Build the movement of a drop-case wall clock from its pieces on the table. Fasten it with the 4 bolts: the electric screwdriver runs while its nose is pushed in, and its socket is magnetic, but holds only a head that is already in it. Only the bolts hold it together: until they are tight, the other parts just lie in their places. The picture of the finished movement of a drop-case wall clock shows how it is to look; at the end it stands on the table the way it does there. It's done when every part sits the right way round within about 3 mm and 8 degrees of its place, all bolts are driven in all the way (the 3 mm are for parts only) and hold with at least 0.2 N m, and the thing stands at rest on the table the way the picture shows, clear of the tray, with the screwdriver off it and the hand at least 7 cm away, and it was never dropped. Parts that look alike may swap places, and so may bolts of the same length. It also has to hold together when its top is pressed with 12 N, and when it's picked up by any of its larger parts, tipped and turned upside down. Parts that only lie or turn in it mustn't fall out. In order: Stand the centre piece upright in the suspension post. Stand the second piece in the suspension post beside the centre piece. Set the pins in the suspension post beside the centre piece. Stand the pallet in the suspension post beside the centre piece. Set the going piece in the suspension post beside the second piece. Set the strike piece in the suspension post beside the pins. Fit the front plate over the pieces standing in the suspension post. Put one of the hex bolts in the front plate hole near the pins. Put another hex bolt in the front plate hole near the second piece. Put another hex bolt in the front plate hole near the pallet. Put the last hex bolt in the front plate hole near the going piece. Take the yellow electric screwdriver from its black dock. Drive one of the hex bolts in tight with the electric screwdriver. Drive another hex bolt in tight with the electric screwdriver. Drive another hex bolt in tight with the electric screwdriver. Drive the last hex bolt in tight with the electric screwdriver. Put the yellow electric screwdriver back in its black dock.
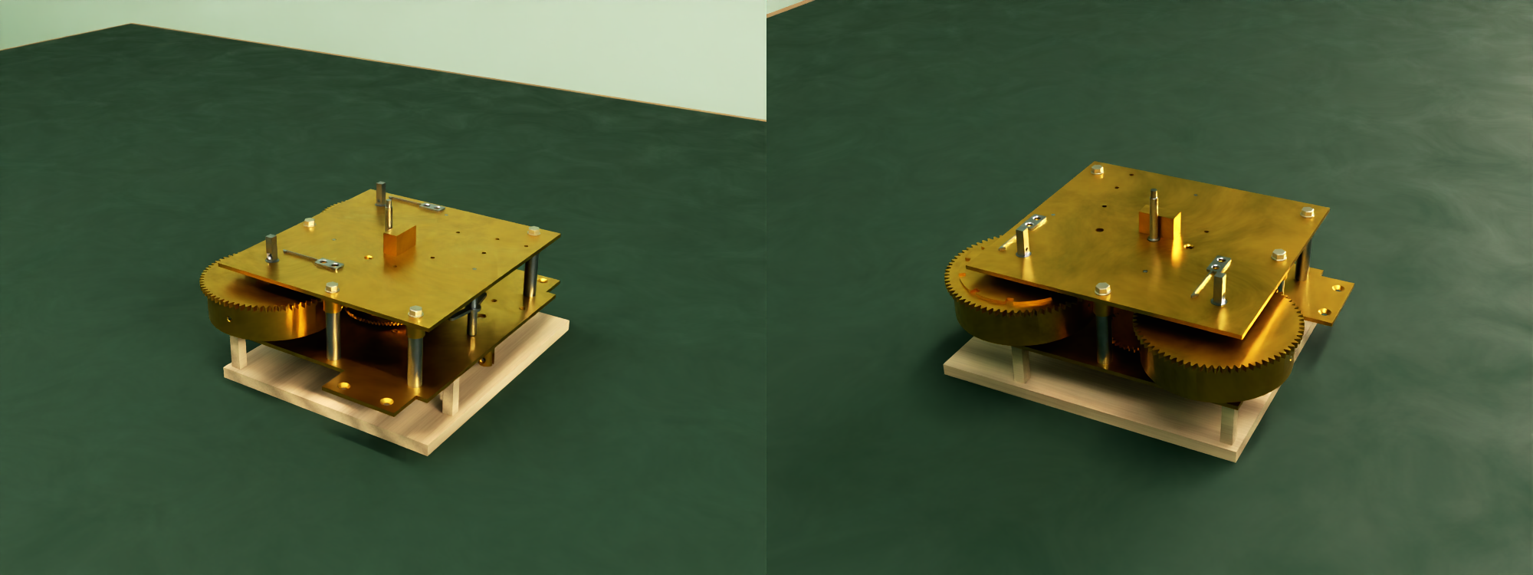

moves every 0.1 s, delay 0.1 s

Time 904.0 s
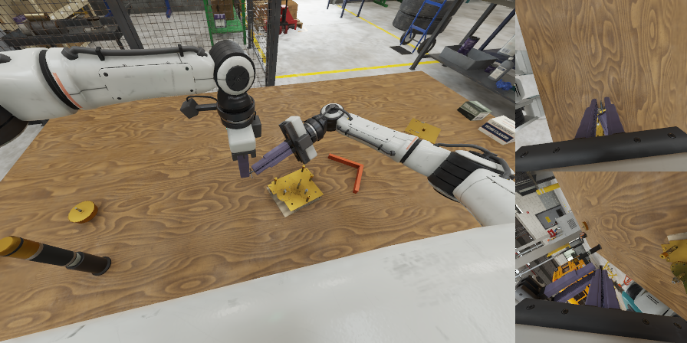C554 R497597324418530452551576460002e599569297 L488597322499600500481500598017e422525289 E488554

R506502503497505491500 L494488510500490500540
R510505505494508486500 L491495514500485500540
R513507508492511481500 L487504519499478500540
R516508510491514478500 L483512523499473501540e500504500
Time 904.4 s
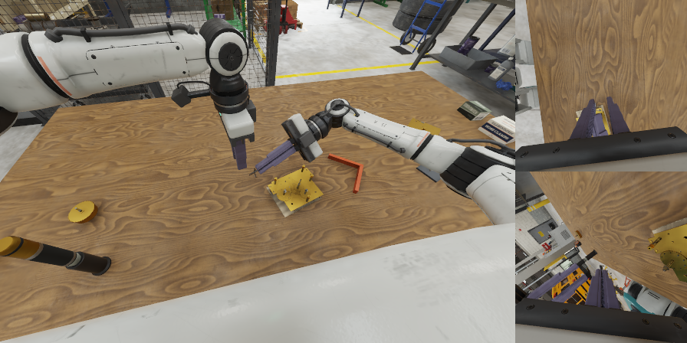C554 R500600327420542458559561448003e603564297 L484594328499600499459500591049e421524289 E488554

R518510511490518475500 L481517526500470501540
R520511510490520475500 L481517527501469500540
R522511510491522475500 L480517527500470500521
R523511510491523476500 L480515526500472500500
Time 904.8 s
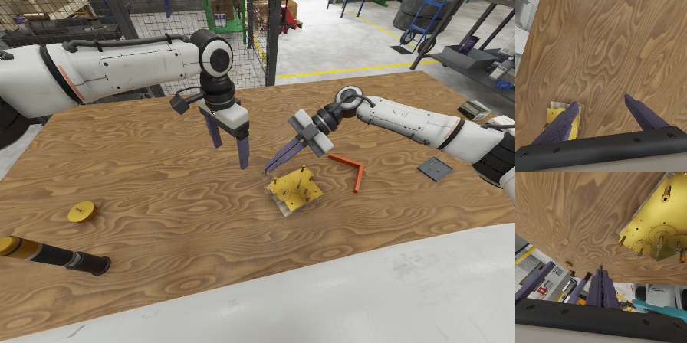C554 R509605332430566473557529423003e610554295 L476601339499600498423501563110e422528290 E488554

R522511511492525478500 L484513521501476501500e504505502
R522511511493526479500e506483499 L487511516501481501500
R522510511495527480500 L491508511501487500500e503503501
R521511511496527481500 L494506507500491500500
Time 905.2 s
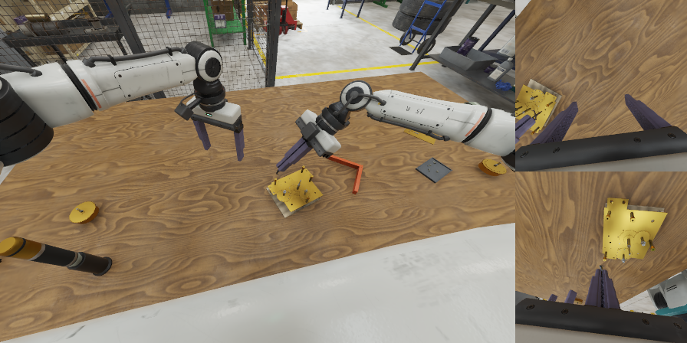C554 R519610337447584490528506404003e613547294 L471607346499600497407500538110e424530290 E488554

R519509510497524484500 L498500504
R516512506498520488500
R511514505499515491500
R507515504499510494500
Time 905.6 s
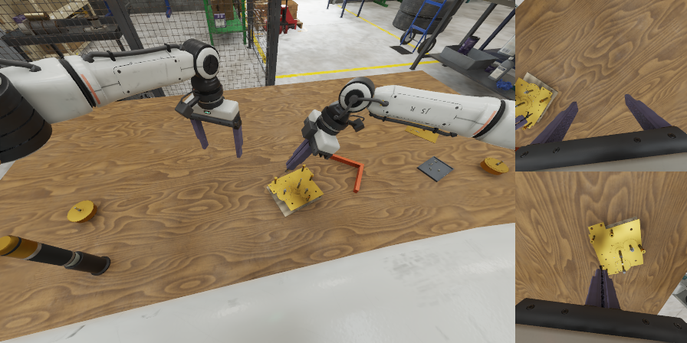C554 R526615341463593501498501400003e613545295 L470606347499600498406500534110e424530290 E488554

R504515502500505497500
R501514500500502499500
R500510499
R500505500
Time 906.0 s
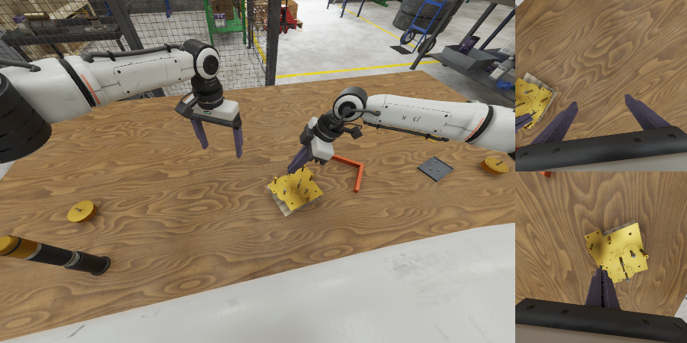C554 R527621341465594503493500400003e612546296 L470606347499600498406500534110e424530290 E488554

R500502500
hold
hold
hold
hold
R500500500
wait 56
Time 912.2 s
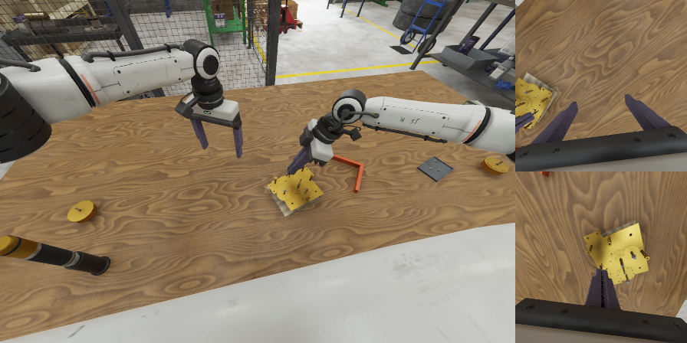C554 R527621341465594503493500400003e612547295 L470606347499600498406500534110e424530290 E488554

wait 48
R501501500500499500500
R501502500500497501500
R501503500501497501500
R501502500501498500500
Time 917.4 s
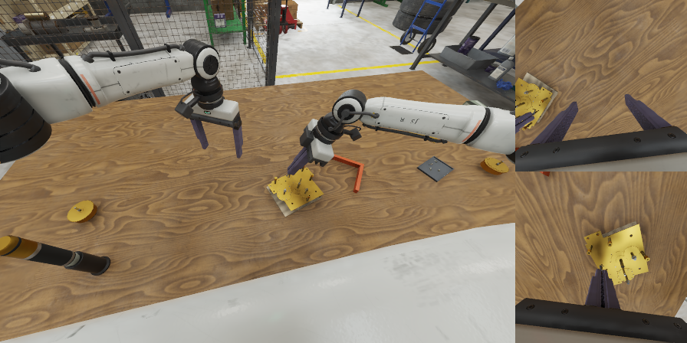C554 R528622341464593502496501400003e612547295 L470606347499600498406500534110e424530290 E488554

R501501499500498500500
R501501500
R501502500
R500502500
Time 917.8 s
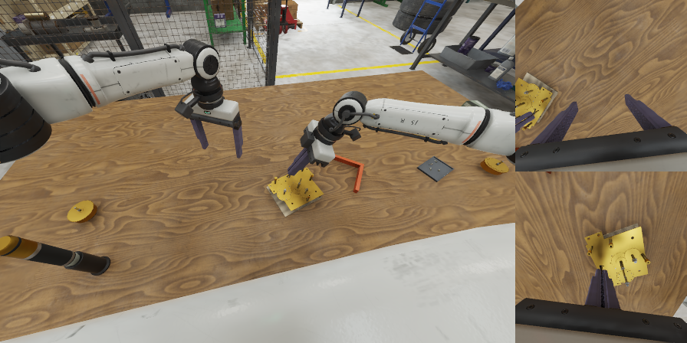C554 R528622341464593502498501400003e612547295 L470606347499600498406500534110e424530290 E488554

hold
R500501500
hold
hold
hold
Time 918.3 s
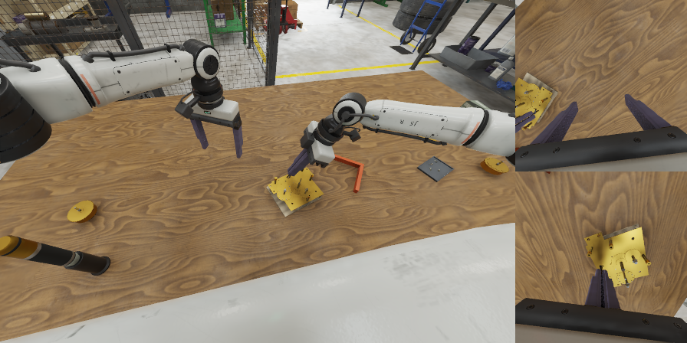C554 R528623341464593502498501400003e612547295 L470606347499600498406500534110e424530290 E488554

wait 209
R500502500
R500503500
R500503500500500500515
R500502500500500500507
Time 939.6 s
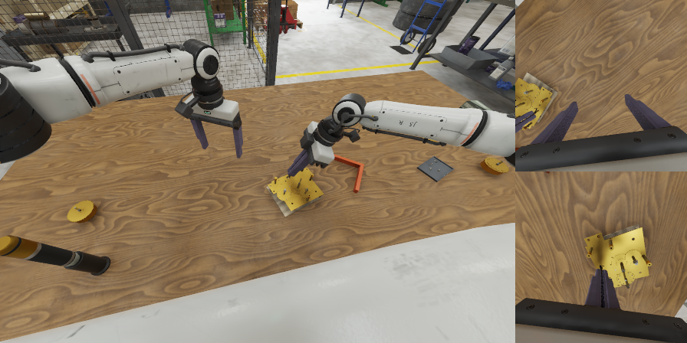C554 R528624341464593502498501400003e612548295 L470606347499600498406500534110e424530290 E488554

hold
hold
hold
hold
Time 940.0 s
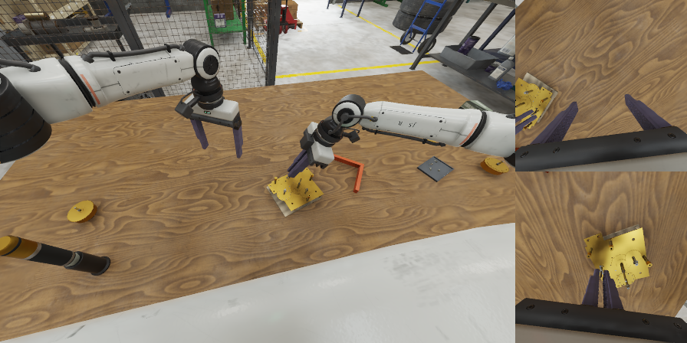C554 R528624341464593502498501400009e612548295 L470606347499600498406500534110e424530290 E488554

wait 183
R500498499 L497500500
R500495499 L492501498501501499460
R500490500 L485502495502502499460
R499485501501498499500 L477502492502503498460
R500483501502493498500 L468503490502505497500
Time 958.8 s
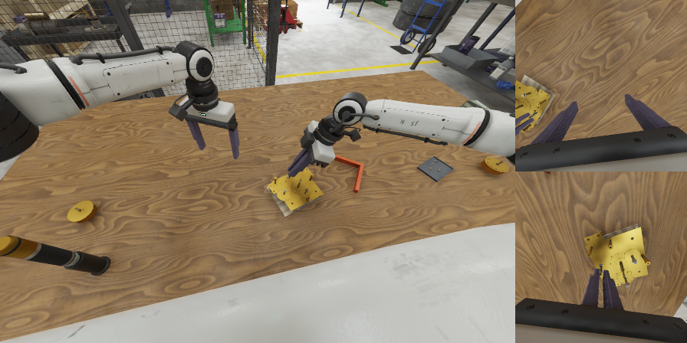C554 R528621341464593502498501400009e613546295 L465607345500600500407500536099e416530288 E488554

R501483500503488497500 L461504487502506497460
R503484500505483497500e499489503 L456504484503506497460e454499475
R505486499507478496500 L453503481503506497460
R508487497508473494500 L453503480503506497460
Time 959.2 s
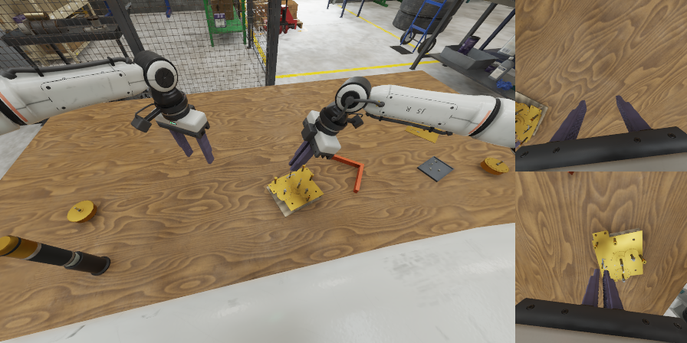C554 R528613341468595501520507402009e612542296 L447608339505600504410503544070e395530277 E488554

R509489497508470493500 L454504482503507497500
R509490497508468493500 L454505484503507497500e465502464
R509490497507467493500 L454505485504506497500
R509489498506467493500 L454505485504506497500
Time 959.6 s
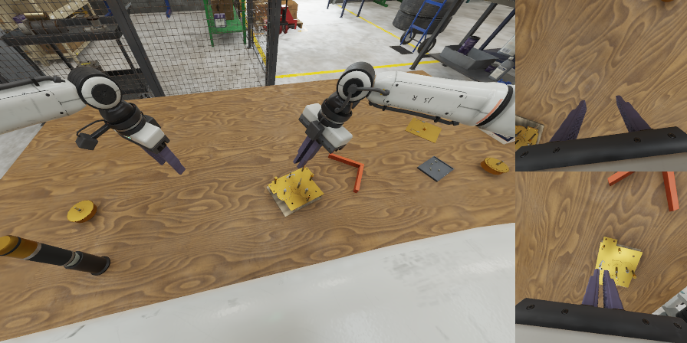C554 R531610339478597500562514423009e611540297 L427612332511599509416504553061e379533261 E488554

R510490498506468494500 L454507485504507497467
R509490499505468494500 L453505485504507498500
R509490499504467493500 L452504483504506498500
R508490498503468493500 L452504483504506497500
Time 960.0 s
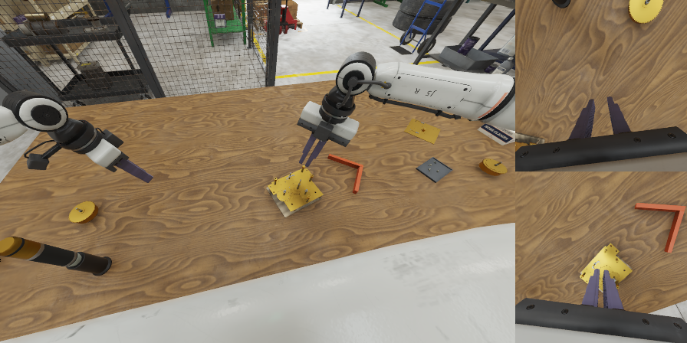C554 R534605337487599500592511463009e610538299 L406614325516598514422504562030e370536244 E488554

R508490498502469494500 L453505481504506497500
R508491498501472495500 L454504481505506498500e491500467
R507493499501477496500 L454505481505506498500
R505495499501484497500 L454504481505506498500
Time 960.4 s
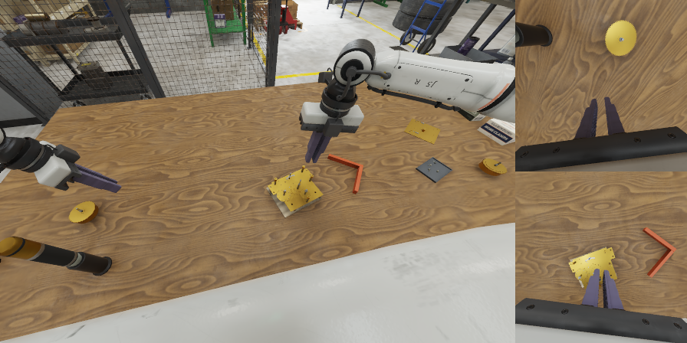C554 R538603335496600499600504507009e609536300 L385617317522596519428502569018e365538229 E488554

R504497499500490497500 L454504481505506499500
R502497500500495498500 L458505484505506499500
L464508486504505499500
L473508490503504499500
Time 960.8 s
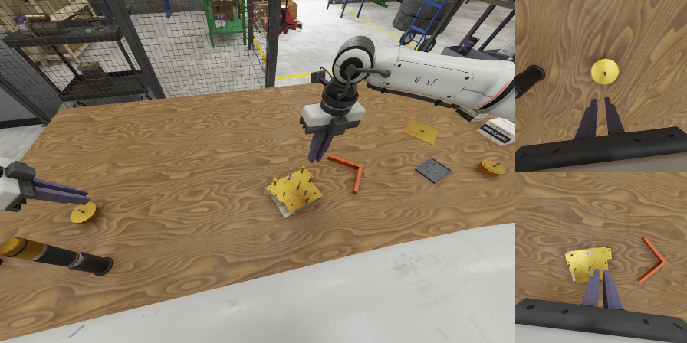C554 R540601334500600499598500521009e608536300 L366620309526594524434499575018e365539222 E488554

R500501500500500500500 L480507494502503499500
L488507496
L495506498
L499504499
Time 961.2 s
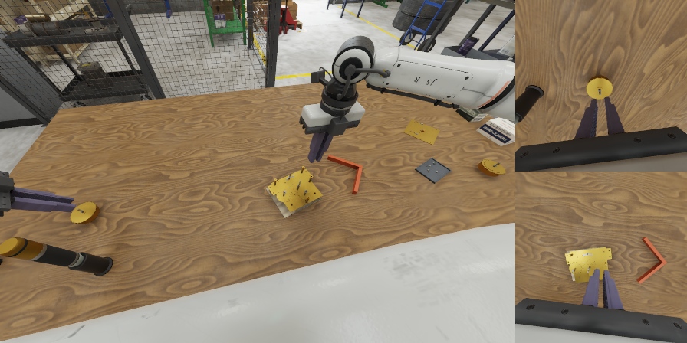C554 R539602334500600499598500521009e608536300 L358623307528593525437498578018e365541222 E488554

L500502500
hold
hold
hold
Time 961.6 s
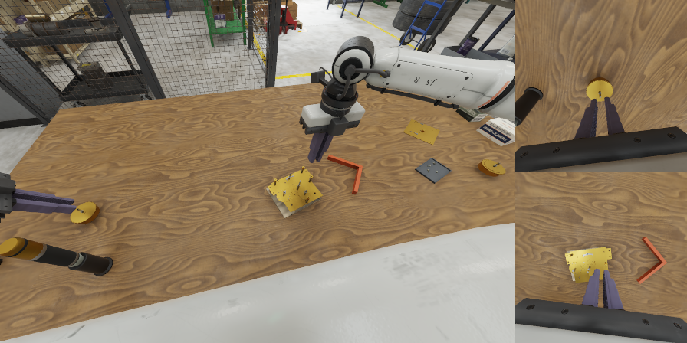C554 R539602334500600499598500521009e608536300 L358624307528593525437498578018e365541222 E488554

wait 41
L500499500500501500500
L500498500500504500500
L500497501500508501500
L501497500500514501500
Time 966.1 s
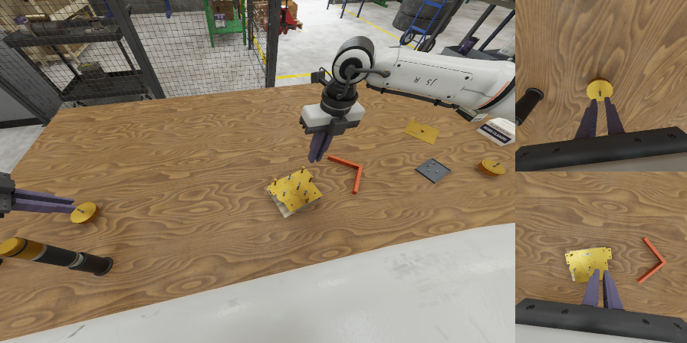C554 R539602334500600499598500521009e608536300 L358623307529593524440498580018e365541223 E488554

L501496500499519500500
L500495500499524500500
L500495501499527500500
L501497500499526500500
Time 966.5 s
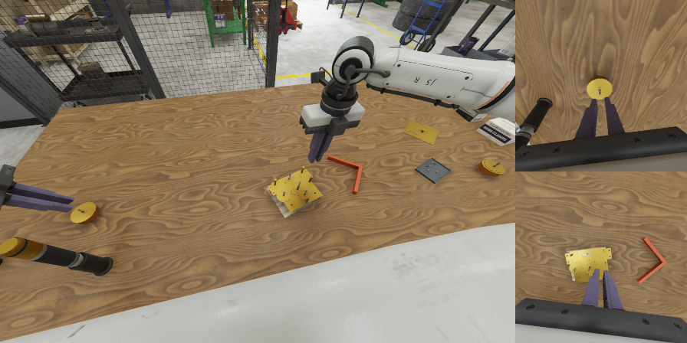C554 R539602334500600499598500521009e608536300 L358621307534593513468498595018e367543234 E488554

L501500500500523499500
L500503500500517499500
L501505500500511499500
L501506500500506500500
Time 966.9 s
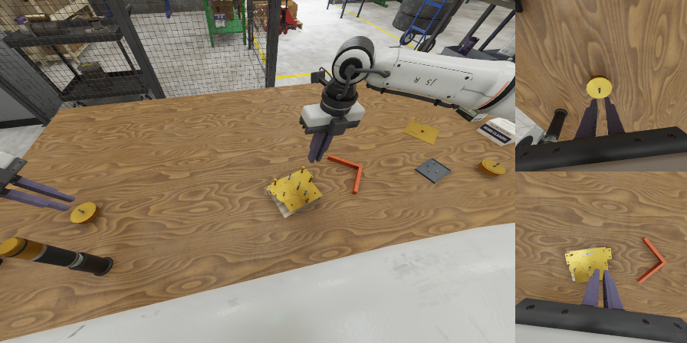C554 R539602334500600499598500521009e608536300 L359622308538592502498499600018e370545243 E488554

L500505500
hold
L500501500500500500500
hold
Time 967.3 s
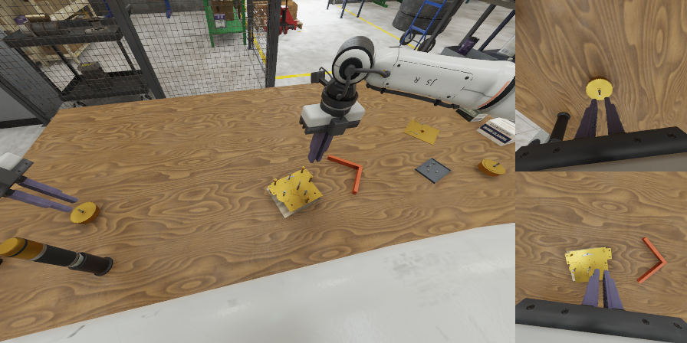C554 R539602334500600499598500521009e608536300 L359623308538592500502499600018e371545244 E488554

L500500500
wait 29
L500500500500500501500
L500502500500499505500
L499504500499498511500
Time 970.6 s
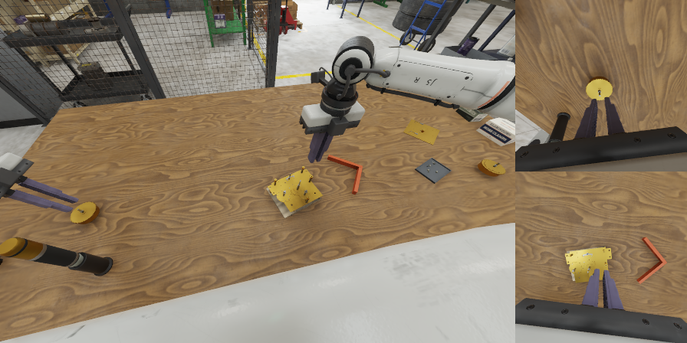C554 R539602334500600499598500521009e608536300 L359623308537593500502499600018e370545243 E488554

L499505500499496517500e492488482
L500507500499495520500
L500509500499495520500
R500500500 L499510500499496517500
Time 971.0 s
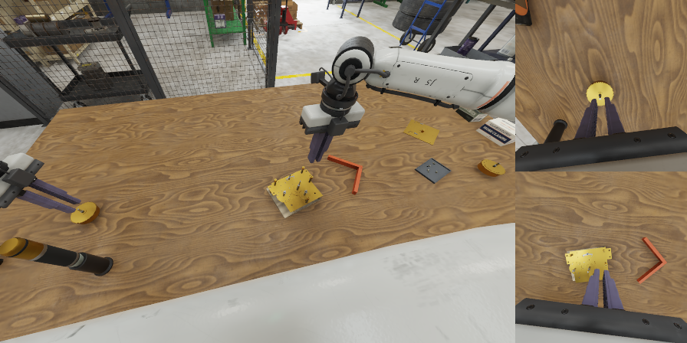C554 R539602334500600499598500521009e608536300 L359626308512599500496500600018e367541236 E488554

L499510500500498510500
L499509500500499505500
L499507499
L500504500500500500482
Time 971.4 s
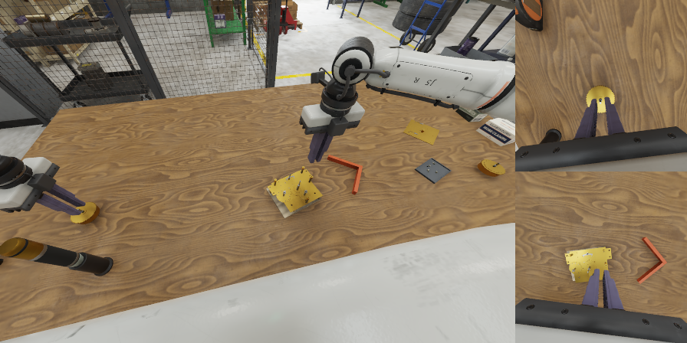C554 R540602334500600499598500521009e608536300 L358630308497600500493500600018e367542236 E488554

L500502499
hold
hold
hold
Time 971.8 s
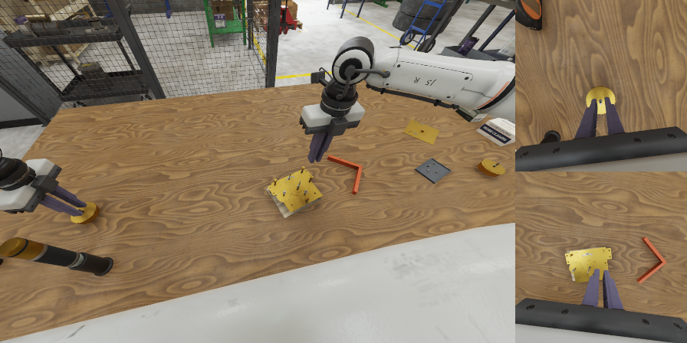C554 R539602334500600499598500521009e608536300 L358631308497600500493500600004e367542236 E488554

hold
hold
L500500501
hold
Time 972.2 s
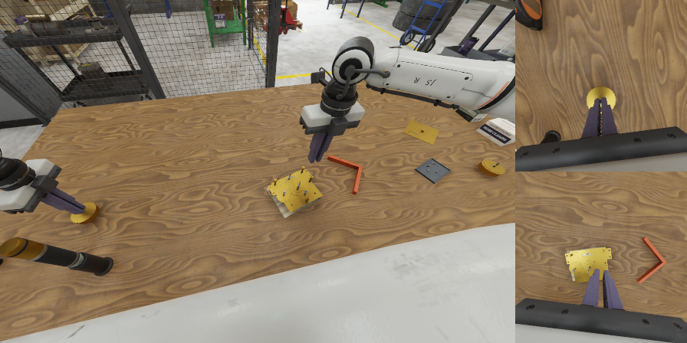C554 R540602334500600499598500521009e608536300 L358631308498600500493500600003e367542236 E488554

hold
hold
hold
hold
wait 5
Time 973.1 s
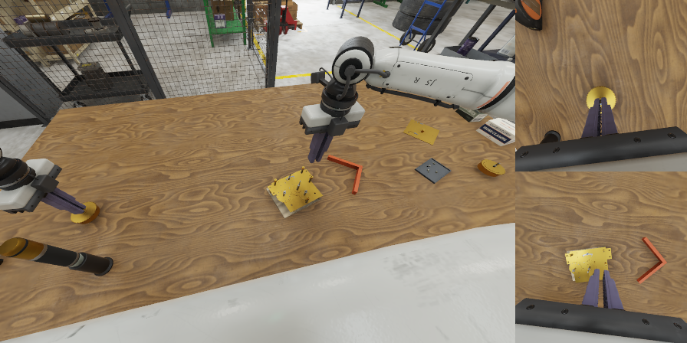C554 R540602334500600499598500521009e608536300 L358631308498600500493500600003e367542236 E488554

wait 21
L500498500
L500495500
L500490500
L500485500
L500480500
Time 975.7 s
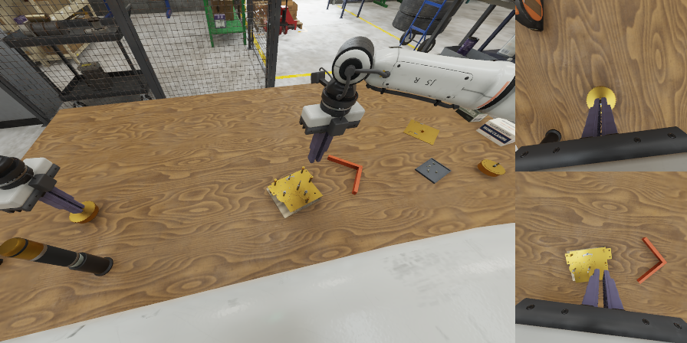C554 R540602334500600499598500521009e608536300 L358628308498600500493500600003e367541235 E488554

L500477499
L499478498
L499479499
L500483499
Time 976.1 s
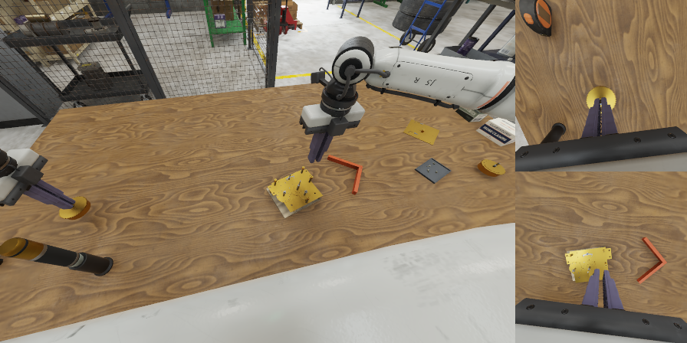C554 R540602334500600499598500521009e608536300 L358619307497600500493500600003e366538233 E488554

L501487500
L501492501
L500497500
hold
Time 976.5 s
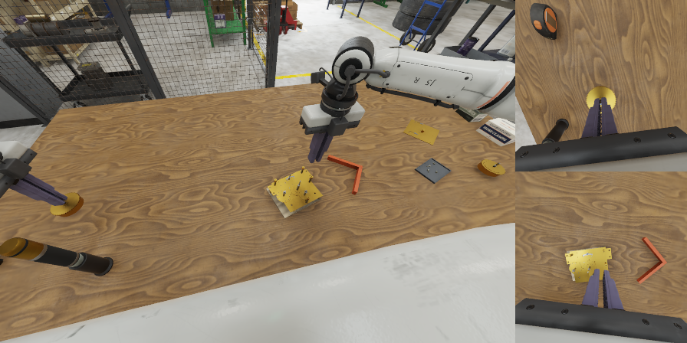C554 R540602334500600499598500521009e608536300 L358614307498600500493500600003e366537233 E488554

hold
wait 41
R499500500 L500499499 B499500503
R496500501500499500500 L498499496500499500500 B498500510
R492500502500498500500 L494499490500498500500 B496500518
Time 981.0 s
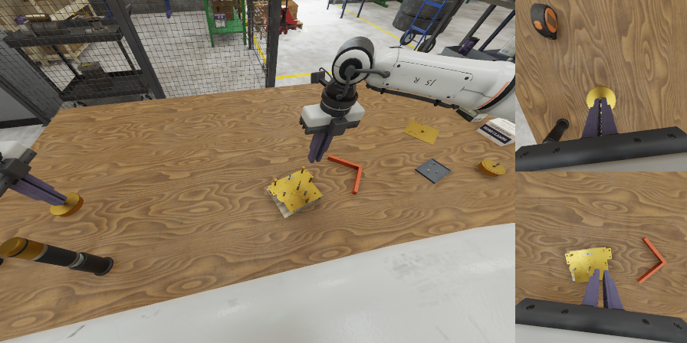C554 R539602334500600499598500521009e607536301 L358614307498600500492500600003e366537231 E488554

R488499503500497500500 L490500485500497500500 B494500526
R486499504500496500500 L489500482500496500500 B492500534
R485499504500496500500 L489499482500496500500 B491500542
R485500504500497500500 L490499482500497500500 B490499548
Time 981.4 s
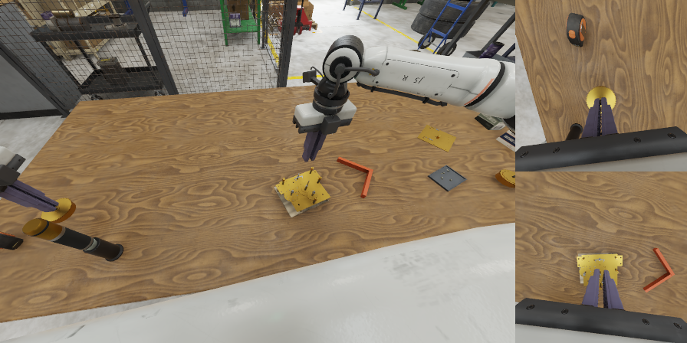C554 R534602336500600499597500526009e601536305 L354614300497600500487500599003e365537222 E488554

R486500503501497500500 L491499483500497500500 B488499554
R487500502501497500500 L492499484500497500500 B486499560
R487500502500497500500 L492499484500497500500 B485499566
R488500502500497500500 L492500485 B485499571
